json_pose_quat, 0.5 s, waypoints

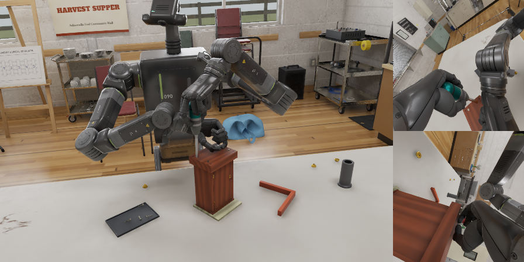R 456 109 198, 71 49 -50, -57 82 0, 0, tips 17 38 106, 18 57 107, 6 43 74, -10 40 66, -21 39 59. L 477 23 317, 4 -3 -100, -46 88 -4, 26, tips 16 -28 123, 24 -68 125, 6 -70 125, -10 -43 56, -22 -41 51. Base. Camera 1331 -71 654, -91 10 -40, 13 99 -5
{"right": {"position": [0.456, 0.109, 0.198], "rotation": [0.477, -0.260, 0.826, 0.149], "gripper": 0.000, "thumb": [0.017, 0.038, 0.106], "index": [0.018, 0.057, 0.107], "middle": [0.006, 0.043, 0.074], "ring": [-0.010, 0.040, 0.066], "little": [-0.021, 0.039, 0.059]}, "left": {"position": [0.477, 0.023, 0.317], "rotation": [0.017, -0.239, 0.971, -0.019], "gripper": 0.026, "thumb": [0.016, -0.028, 0.123], "index": [0.024, -0.068, 0.125], "middle": [0.006, -0.070, 0.125], "ring": [-0.010, -0.043, 0.056], "little": [-0.022, -0.041, 0.051]}, "base": [0.000, 0.000, 0.000]}

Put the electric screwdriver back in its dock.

{"right": {"position": [0.456, 0.109, 0.192], "rotation": [0.474, -0.262, 0.828, 0.147], "thumb": [0.018, 0.038, 0.106], "index": [0.018, 0.056, 0.108], "middle": [0.006, 0.043, 0.075]}, "left": {"position": [0.478, 0.037, 0.355], "rotation": [0.017, -0.245, 0.969, -0.017], "gripper": 0.011, "thumb": [0.012, -0.054, 0.114], "index": [0.022, -0.056, 0.122], "middle": [0.006, -0.054, 0.119], "ring": [-0.011, -0.042, 0.056], "little": [-0.021, -0.041, 0.051]}}
